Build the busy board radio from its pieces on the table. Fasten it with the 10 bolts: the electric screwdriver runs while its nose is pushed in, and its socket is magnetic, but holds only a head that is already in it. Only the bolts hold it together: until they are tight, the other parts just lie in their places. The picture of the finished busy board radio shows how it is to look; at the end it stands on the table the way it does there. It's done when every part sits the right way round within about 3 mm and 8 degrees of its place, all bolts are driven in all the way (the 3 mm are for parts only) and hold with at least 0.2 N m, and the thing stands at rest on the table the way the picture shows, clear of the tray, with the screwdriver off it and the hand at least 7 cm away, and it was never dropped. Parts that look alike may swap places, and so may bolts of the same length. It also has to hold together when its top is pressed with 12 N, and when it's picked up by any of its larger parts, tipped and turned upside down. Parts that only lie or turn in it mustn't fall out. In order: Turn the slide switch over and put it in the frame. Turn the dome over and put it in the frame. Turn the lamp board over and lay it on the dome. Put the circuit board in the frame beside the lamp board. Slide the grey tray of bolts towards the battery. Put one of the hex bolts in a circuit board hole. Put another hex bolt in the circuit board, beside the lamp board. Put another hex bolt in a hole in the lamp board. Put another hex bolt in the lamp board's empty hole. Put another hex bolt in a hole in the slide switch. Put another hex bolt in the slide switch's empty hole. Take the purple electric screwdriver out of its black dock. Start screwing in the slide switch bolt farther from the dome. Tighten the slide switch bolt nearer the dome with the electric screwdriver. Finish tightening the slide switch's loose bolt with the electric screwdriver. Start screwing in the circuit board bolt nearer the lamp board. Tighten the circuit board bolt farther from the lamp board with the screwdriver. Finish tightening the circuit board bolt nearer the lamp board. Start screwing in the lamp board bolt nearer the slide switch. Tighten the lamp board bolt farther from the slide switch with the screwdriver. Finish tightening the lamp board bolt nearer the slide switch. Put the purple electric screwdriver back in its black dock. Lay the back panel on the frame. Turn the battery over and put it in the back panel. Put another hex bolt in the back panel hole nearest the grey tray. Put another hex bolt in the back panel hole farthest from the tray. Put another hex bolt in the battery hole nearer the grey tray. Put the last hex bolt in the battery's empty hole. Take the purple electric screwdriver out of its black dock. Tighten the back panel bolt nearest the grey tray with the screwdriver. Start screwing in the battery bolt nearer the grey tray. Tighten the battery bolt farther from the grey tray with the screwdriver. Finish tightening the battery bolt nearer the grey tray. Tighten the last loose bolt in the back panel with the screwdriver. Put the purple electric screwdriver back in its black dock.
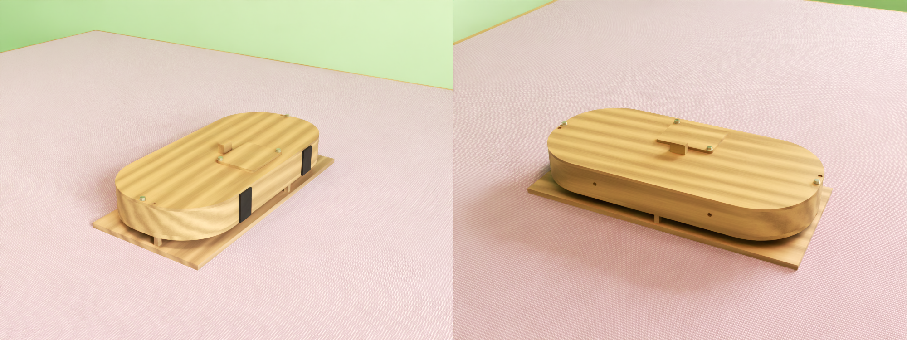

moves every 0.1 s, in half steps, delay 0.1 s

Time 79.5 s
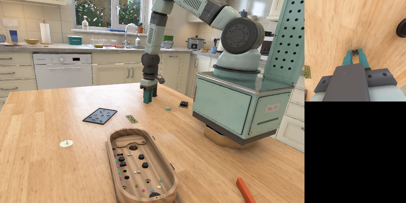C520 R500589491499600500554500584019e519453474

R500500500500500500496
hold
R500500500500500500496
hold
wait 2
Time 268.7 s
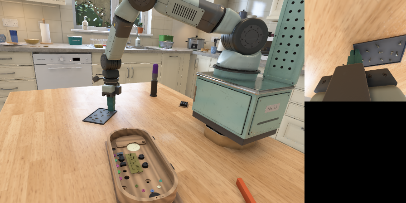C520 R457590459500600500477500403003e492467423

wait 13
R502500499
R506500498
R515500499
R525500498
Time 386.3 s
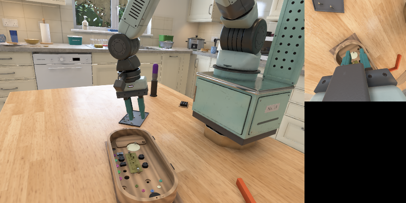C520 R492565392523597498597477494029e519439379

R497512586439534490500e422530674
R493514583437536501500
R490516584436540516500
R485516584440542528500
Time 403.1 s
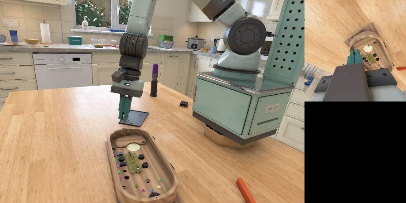C520 R482567386492599489599507491005e507439428

R523532458514490486500
R513530472509494490500
R506522487
R504516492
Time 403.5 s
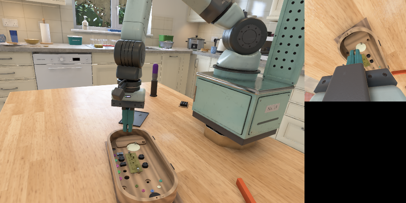C520 R486572379500600498600500498005e502445422

hold
hold
hold
hold
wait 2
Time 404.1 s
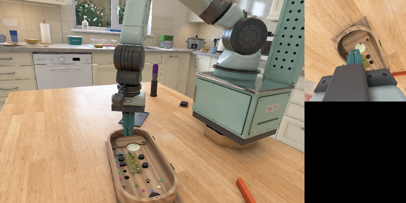C520 R486574378501600498600499498005e501447421

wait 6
R499502498
R500504494
R502508487
R502512482
R501516478
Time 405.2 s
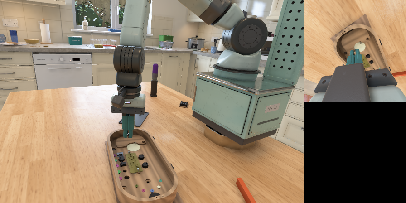C520 R486575376501600498600499498005e501448420

R500520481
R501520485
R504520492
R501514496
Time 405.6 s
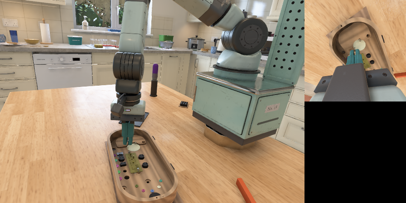C520 R487579373501600498600499498005e499451415

R499510498
hold
R500502500
hold
hold
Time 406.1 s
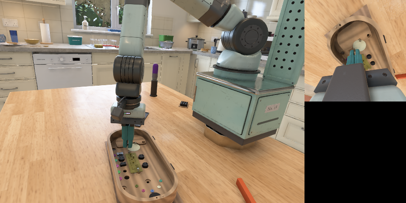C520 R487581373501600498600499498005e498452414

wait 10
R500504500
R498508501
R498508501
hold
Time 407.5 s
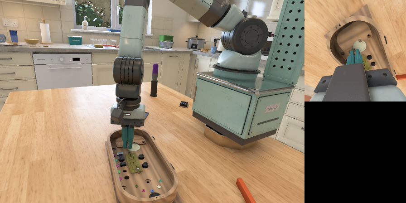C520 R486582373501600499600499498005e498453414

R500504500
hold
R500502500
R501502502
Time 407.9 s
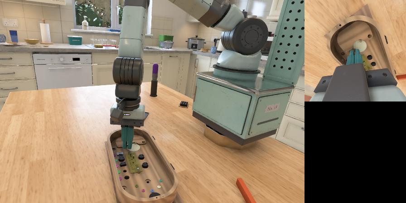C520 R486582373501600499600499498005e498453414

hold
hold
R501504502509500501500
R500504500520500501500
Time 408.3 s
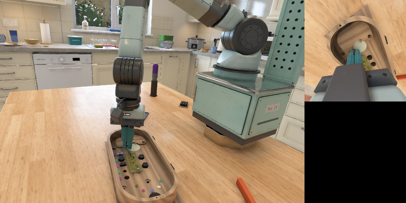C520 R486582373501600499600499498005e498453414

R501502497528500501500
R501502497530500500500
R499502498522500501500
R499502498
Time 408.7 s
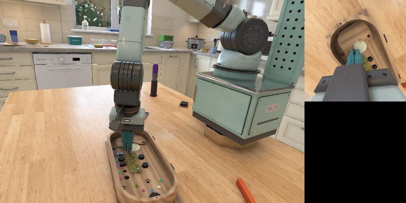C520 R486583373500599517600500498005e498455405

hold
R500502500
hold
R500502500
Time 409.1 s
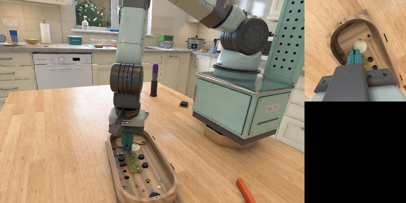C520 R486583372500598519600500498005e498456402

hold
R500502500
R500504500
hold
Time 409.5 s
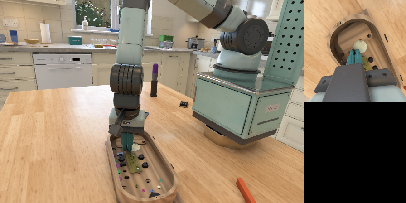C520 R486584372500598519600500498005e498456402

R500504500
hold
hold
R498502501
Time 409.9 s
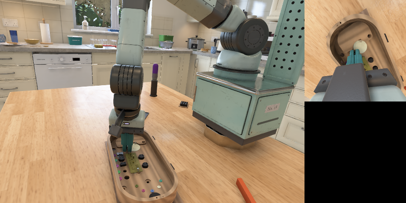C520 R486584372500598519600501498005e498456402

hold
R499504498
hold
hold
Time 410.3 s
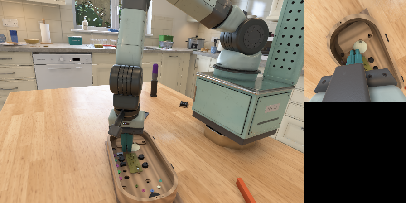C520 R486584372500598519600500498005e498457402

R502502499
hold
hold
R502502499
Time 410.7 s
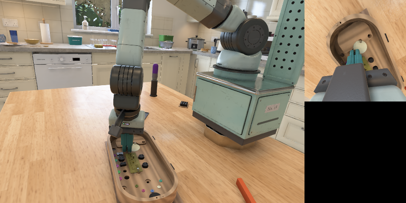C520 R486584372500598519600501498005e498457402

hold
R500504500
hold
hold
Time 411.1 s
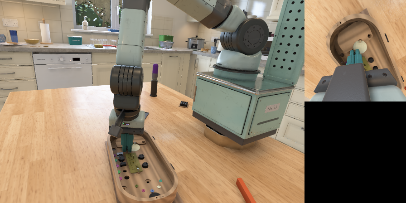C520 R486584372500598519600501498005e498457402

R500502500
hold
hold
hold
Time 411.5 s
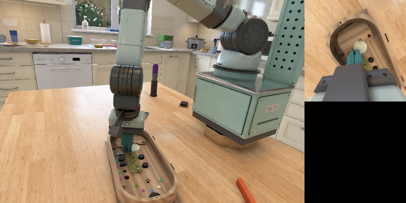C520 R486584372500598519600501498005e498457402

hold
hold
hold
hold
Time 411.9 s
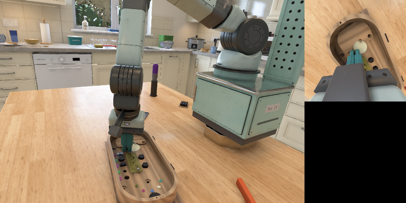C520 R486584372500598519600501498005e498457402

hold
hold
hold
hold
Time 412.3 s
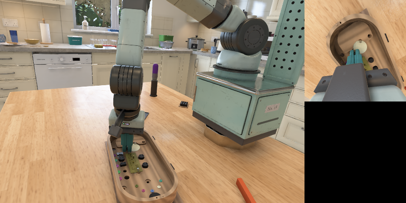C520 R486584372500598519600501498005e498457402

hold
hold
hold
hold
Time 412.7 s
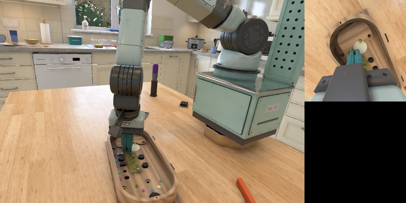C520 R486584372500598519600501498005e498457402

hold
hold
hold
hold
